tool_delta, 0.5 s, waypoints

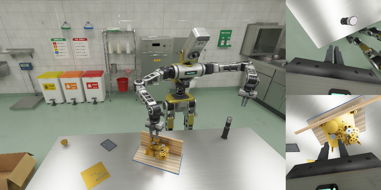R 71 696 785, 0 100 -1, 88 0 -48, 29. L 783 595 1023, -1 100 0, -82 -1 58, 7. Base. Camera 1650, 0 44 90, 100 0 0

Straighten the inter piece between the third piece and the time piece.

R501500494500500501496 L500500500500500500502 B500500500
